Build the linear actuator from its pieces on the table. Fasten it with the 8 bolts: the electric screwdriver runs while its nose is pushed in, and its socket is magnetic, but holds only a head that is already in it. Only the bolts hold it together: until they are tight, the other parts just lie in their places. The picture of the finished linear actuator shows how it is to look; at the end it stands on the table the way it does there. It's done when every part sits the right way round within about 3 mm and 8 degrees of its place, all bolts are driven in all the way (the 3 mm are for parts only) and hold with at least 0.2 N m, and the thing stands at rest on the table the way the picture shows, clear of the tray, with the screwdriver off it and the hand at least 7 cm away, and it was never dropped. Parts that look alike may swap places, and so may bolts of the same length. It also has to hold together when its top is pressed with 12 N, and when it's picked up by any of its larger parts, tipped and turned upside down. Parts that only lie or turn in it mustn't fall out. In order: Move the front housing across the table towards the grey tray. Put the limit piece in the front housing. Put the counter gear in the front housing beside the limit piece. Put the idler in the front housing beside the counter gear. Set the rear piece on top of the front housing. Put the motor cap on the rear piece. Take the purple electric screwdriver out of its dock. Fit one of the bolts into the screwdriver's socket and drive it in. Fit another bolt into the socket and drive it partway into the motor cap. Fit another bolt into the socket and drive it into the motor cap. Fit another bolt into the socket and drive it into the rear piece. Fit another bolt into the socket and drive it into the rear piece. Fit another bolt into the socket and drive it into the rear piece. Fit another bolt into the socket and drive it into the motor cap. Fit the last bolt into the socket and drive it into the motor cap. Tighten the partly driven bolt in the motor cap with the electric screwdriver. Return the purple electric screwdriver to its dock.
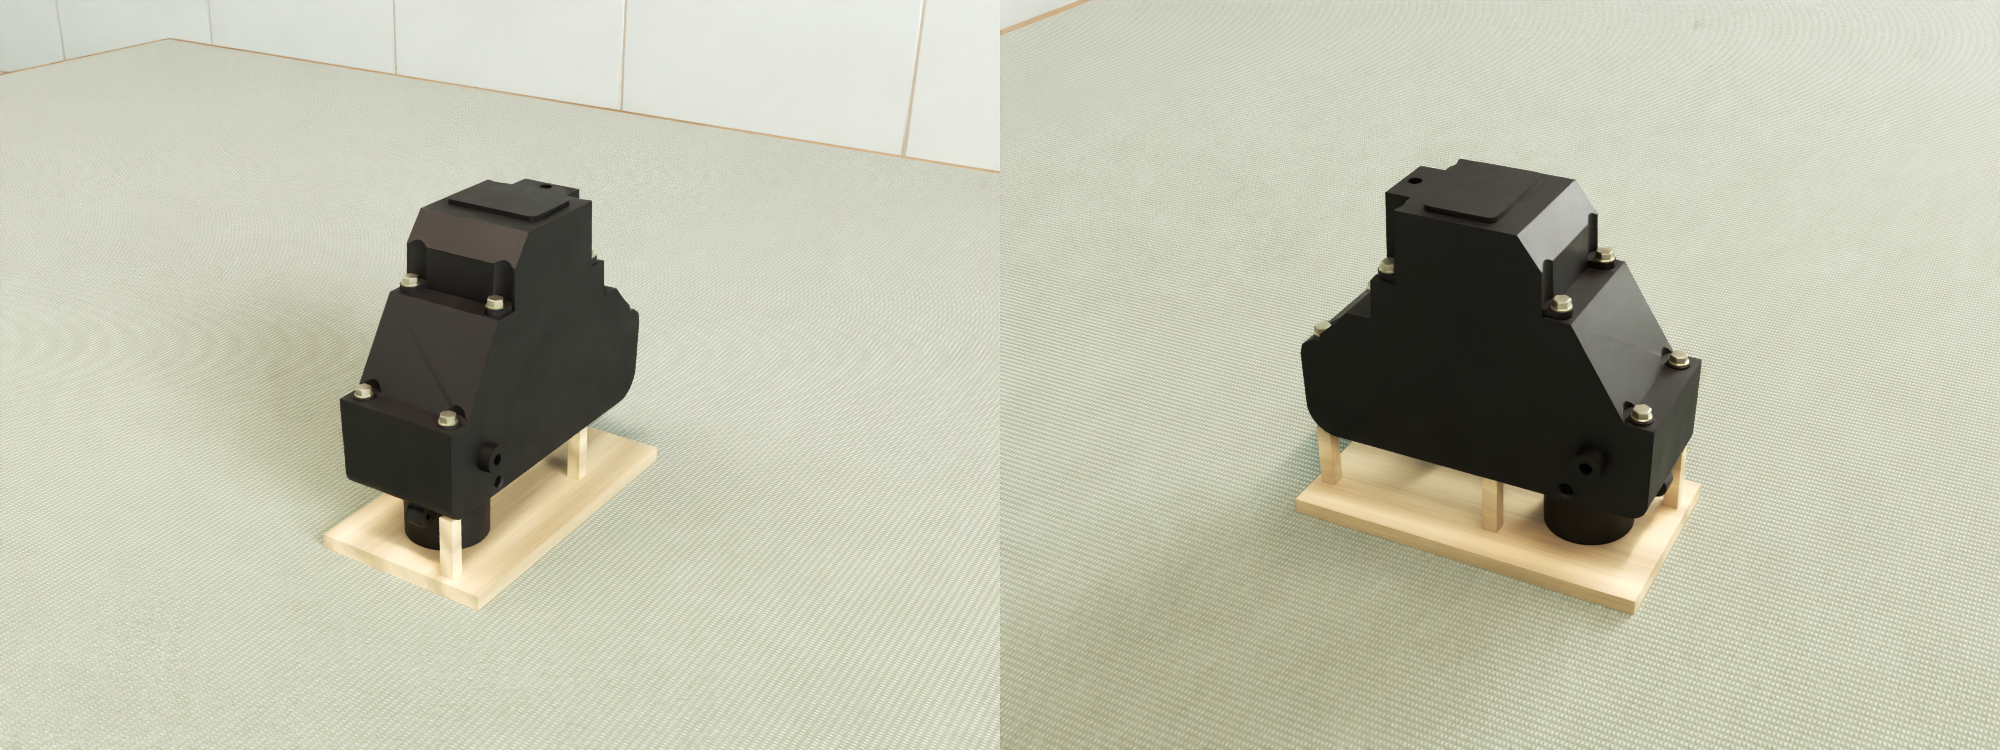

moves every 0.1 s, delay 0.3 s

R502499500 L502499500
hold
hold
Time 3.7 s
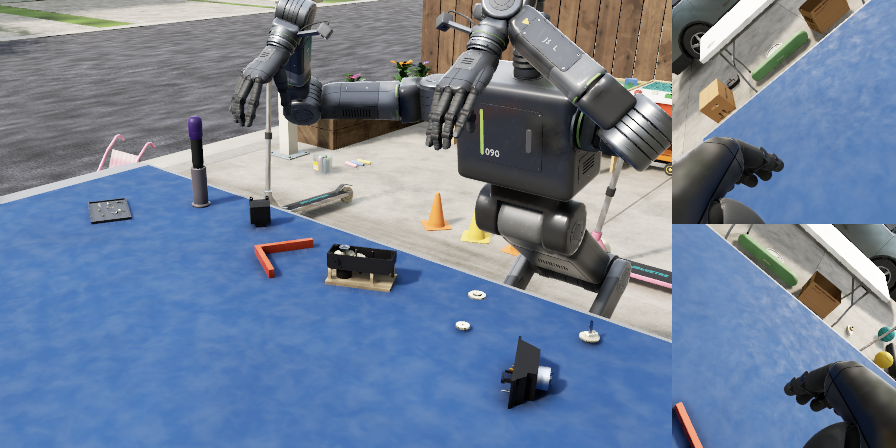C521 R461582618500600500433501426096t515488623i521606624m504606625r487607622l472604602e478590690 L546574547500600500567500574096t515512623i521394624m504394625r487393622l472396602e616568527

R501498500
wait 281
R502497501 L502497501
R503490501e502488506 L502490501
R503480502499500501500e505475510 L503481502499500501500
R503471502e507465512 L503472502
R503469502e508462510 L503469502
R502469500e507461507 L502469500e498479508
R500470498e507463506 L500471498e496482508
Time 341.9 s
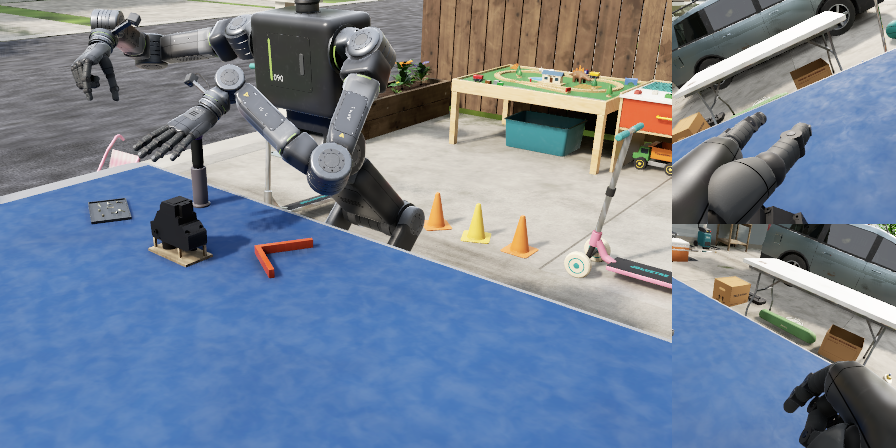C521 R356586685525591466455480413047t515504624i515589625m506543574r490540566l479539559e361577795 L405615642465593495551524583049t569412586i535354593m506343597r477352593l451376581e493617634

L507497520508499519500
L507498520509498519500
L506498521509498519500
L506498521508499519500
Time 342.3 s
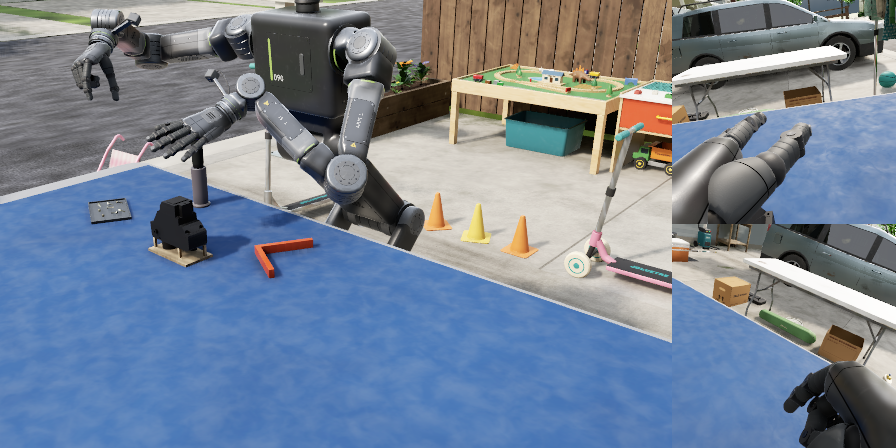C521 R356586685525591466455480413047t515504624i515589625m506543574r490540566l479539559e361577795 L406613650442581504543527586049t569412586i535354593m506343597r477352593l450376581e502625639

L506498521508499519500e526516524
L507498521508499519500
L506498521508498519500
L505499521508498520500e523513532
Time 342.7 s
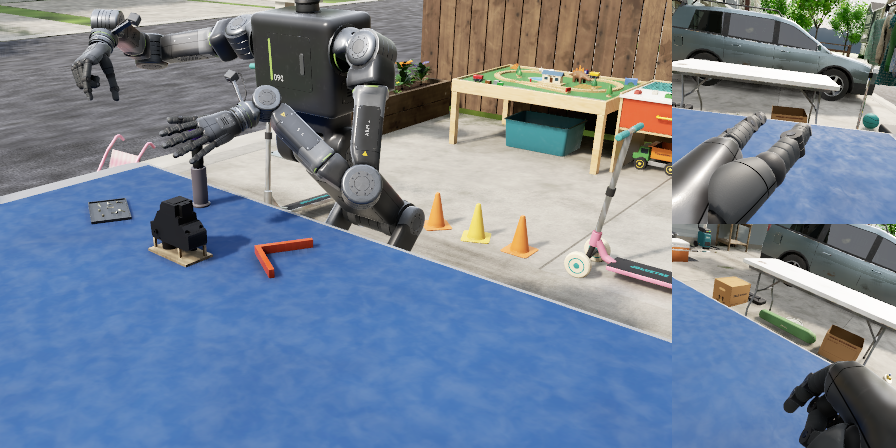C521 R356586685525591466455480413047t515504624i515589625m506543574r490540566l479539559e361577795 L407612659422562511534526590049t569412586i535354593m506343597r477352593l450376581e512633649

L504499521508498520500
L504499520508499519500
L505499519508499519500
L505499518508498520500
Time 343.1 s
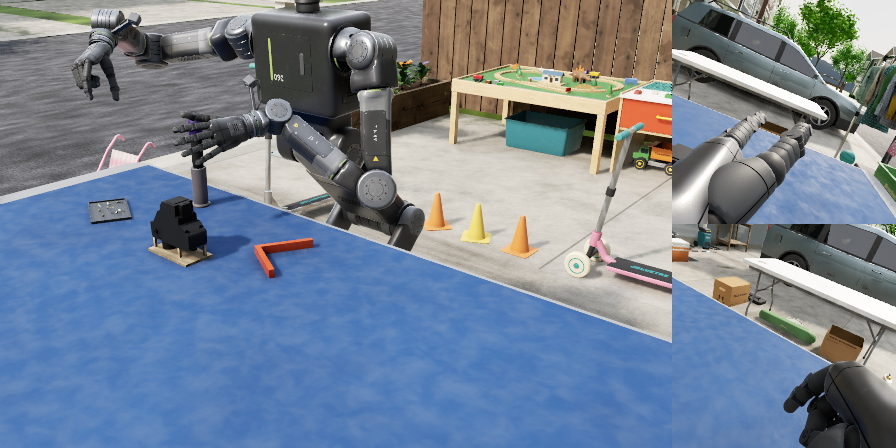C521 R356586685525591466455480413047t515504624i515589625m506543574r490540566l479539559e361577795 L409610668409538514525524594049t569412586i535354593m506343597r477352593l450376581e522639660

L505499519508498520500e516505543
L504499519508499519500e511502538
L503499519508499518500e506501528
L503499517507499517500
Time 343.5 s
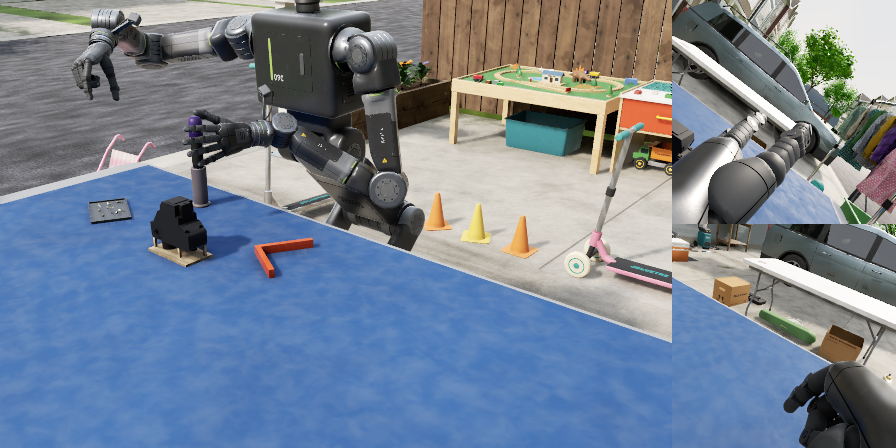C521 R356586685525591466455480413047t515504624i515589625m506543574r490540566l479539559e361577795 L410609676402511515517519597049t569412586i535354593m506343597r477352593l450376581e530642675

L502498513506499513500e499501510
L502498508504500508500
L501498503502500504500
hold
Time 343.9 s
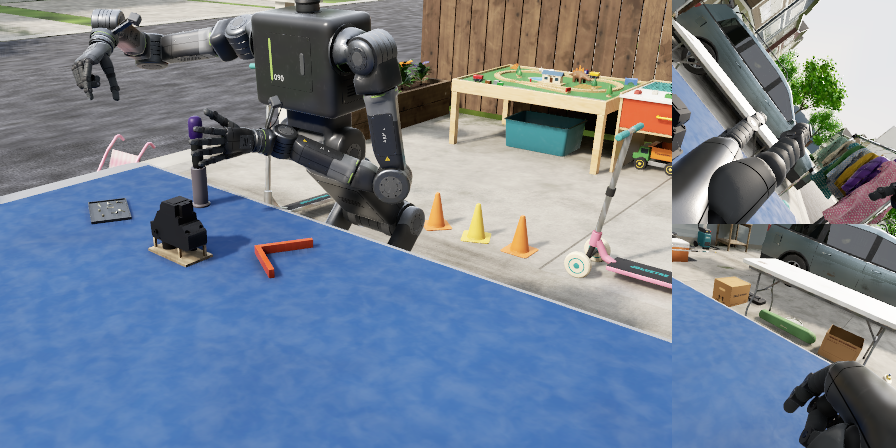C521 R356586685525591466455480413047t515504624i515589625m506543574r490540566l479539559e361577795 L411608683402487513512513599049t569412586i535354593m506343597r477352593l450376581e534643688

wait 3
Ri500501500
Rt500497500i500505500
Rt500491501i500510500
Rt500487499i500512499
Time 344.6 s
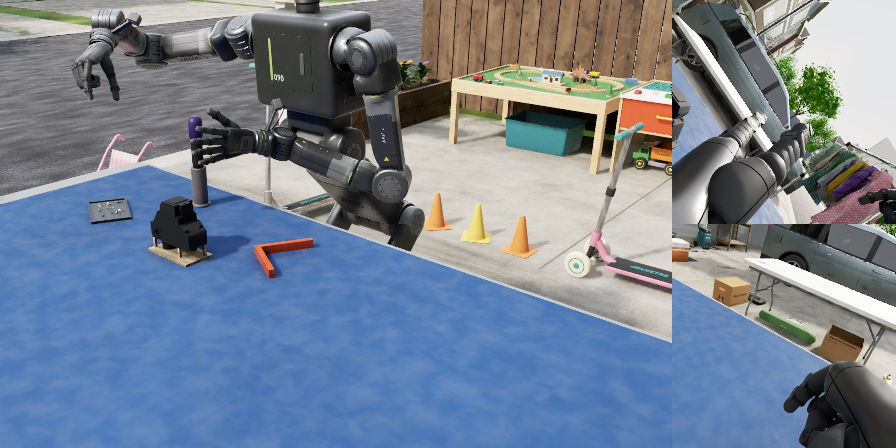C521 R356586685525591466455479413047t515504624i515589625m506543574r490540566l479539559e361577795 L412607685403481513511511599049t569412586i535354593m506343597r477352593l450376581e533643689

Rt501488498i501511498
hold
hold
hold
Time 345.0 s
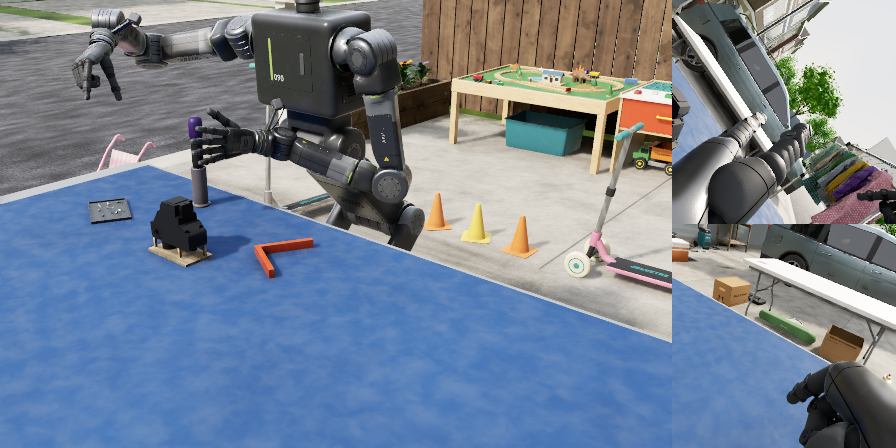C521 R356586685525591466455479413064t515493624i515601625m506543574r490540566l479539559e361577795 L412607685403481513511511599049t569412586i535354593m506343597r477352593l450376581e533643689

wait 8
L497499501
L494498504
L488495508e482502500
L483493512e475503495
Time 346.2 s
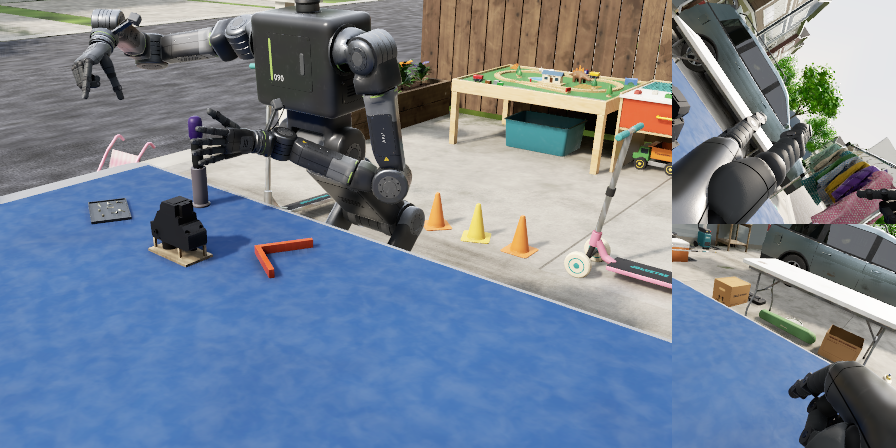C521 R356586685525591466455479413071t515488623i516606624m506543574r490540566l479539559e361577795 L412607685403482513511511599049t569412586i535354593m506343597r477352593l450376581e533643689

L480494513
L480496513e473502499
L482496512e473501495
L484496511
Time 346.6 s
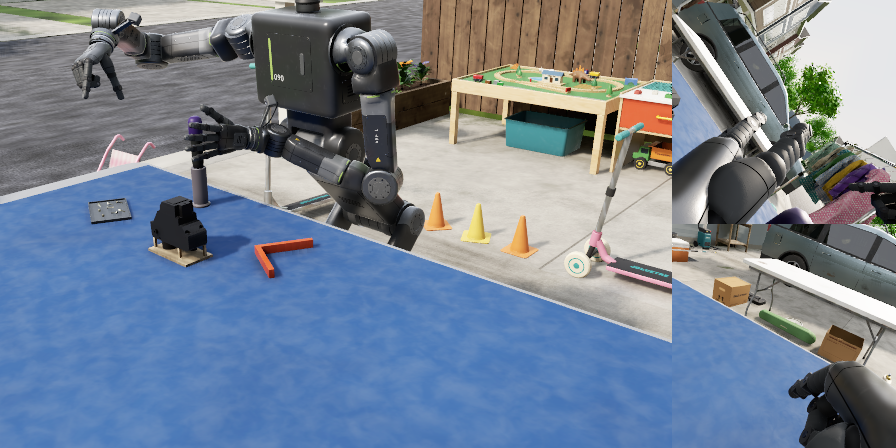C521 R356586685525591466455479413071t515488623i516606624m506543574r490540566l479539559e361577795 L406605689403481513511511599049t569412586i535354593m506343597r477352593l450376581e527644689

L487497508
L490498506
L495499503
hold
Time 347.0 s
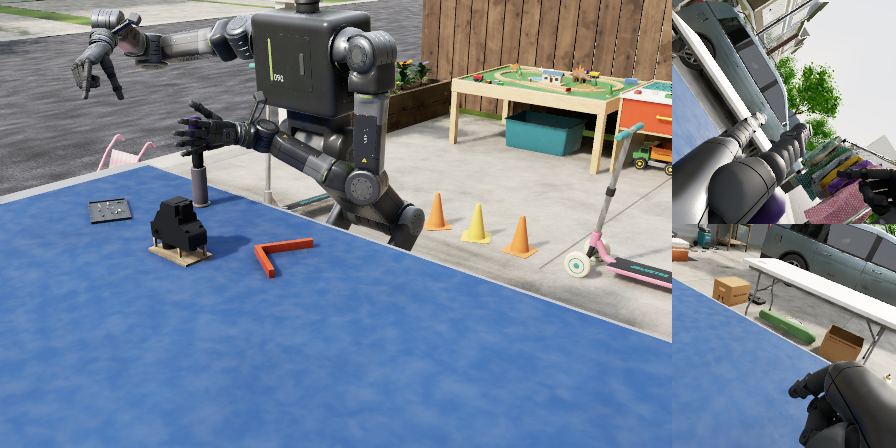C521 R356586685525591466455480413071t515488623i516606624m506543574r490540566l479539559e361577795 L399604694403481513511511599049t569412586i535354593m506343597r477352594l450376581e517644688

hold
L501499499
hold
hold
Lt498502502i498514514m500505506
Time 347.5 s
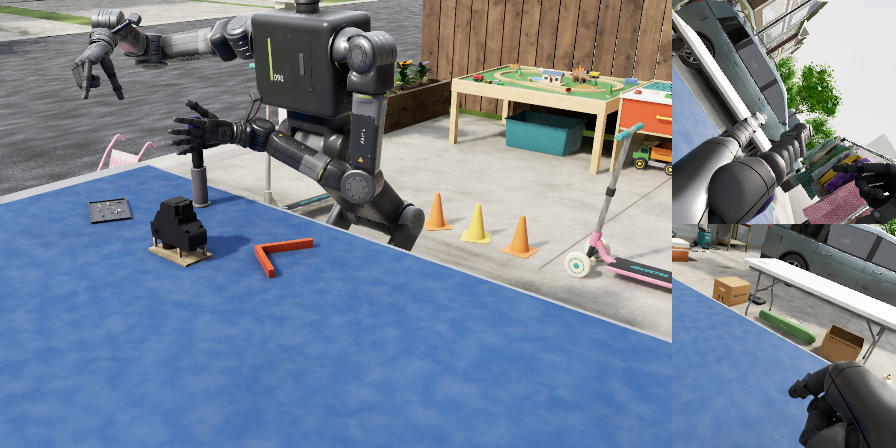C521 R356586685525591466455479413071t515488623i516606624m506543574r490540566l479539559e361577795 L397604695403482513511511599049t569412586i535354593m506343597r477352593l450376581e514644690

Lt493507508i492557527m499535526r502517516l501504505
Lt481515514i487594503m499590521r508571527l508533523
Lt472518513i489584456m500608476r512604494l522573513
Lt475514507m500576442r510586448l526579472
Lt486509504m501527450r505539444l515551454
Lt495504501i500499484l507513463
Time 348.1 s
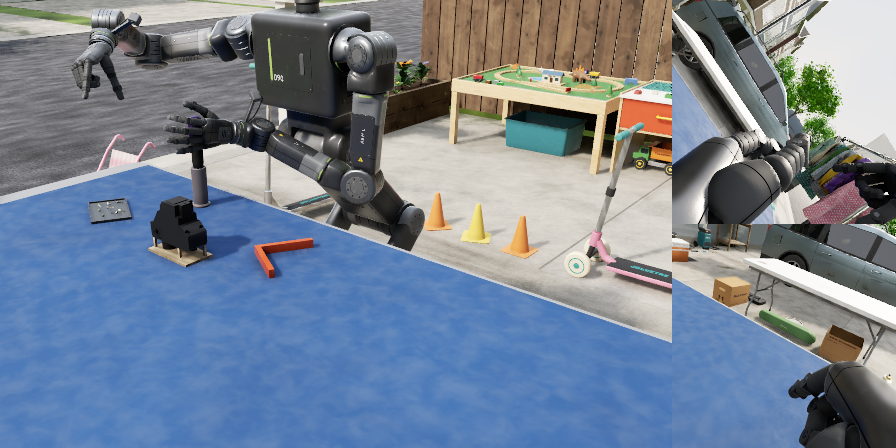C521 R356586685525591466455479413071t515488623i516606624m506543574r490540566l479539559e361577795 L397604695403482513511511599005t560419595i525414619m505386625r480378615l453385592e514644690

L500501501501500501500t498502499i500495484m500498490r500498487l502498480
L502501502t499501499i500492485m500497489r500497486l501496482
Lt499501499i500491485m500496489r499495487l500495482
L502500502i500490484m499494489r499494486l501493482
